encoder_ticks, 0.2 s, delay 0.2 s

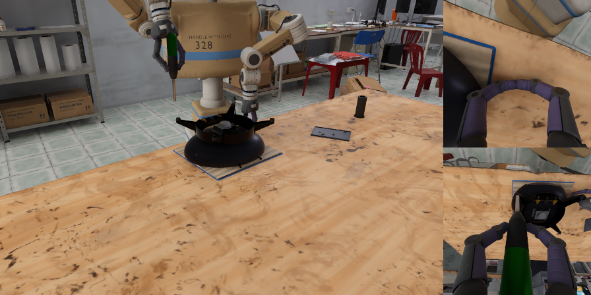R joints 147 40 -120 121 -65 23 60, 395 -250 304, 30 11 -95, -35 94 0, 26, tips 0 -22 145, 0 21 146. L joints 92 -3 -118 93 -62 -1 136, 328 61 -2, 0 0 -100, -64 77 0, 0, tips 0 7 129, 0 -7 130. Torso joints 458. Base. Camera 1518 -424 542, -86 26 -43, 30 96 0
3721,2504,687,3427,1305,2308,2736,26,0,-22,145,0,21,146,3094,2010,706,3102,1342,2032,3591,0,0,7,129,0,-7,130,458,0,0,2048

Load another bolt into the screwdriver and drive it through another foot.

3723,2504,688,3426,1304,2310,2735,12,0,4,134,0,-18,124,3092,2010,704,3101,1343,2032,3590,0,0,3,127,0,0,126,458,0,0,2048
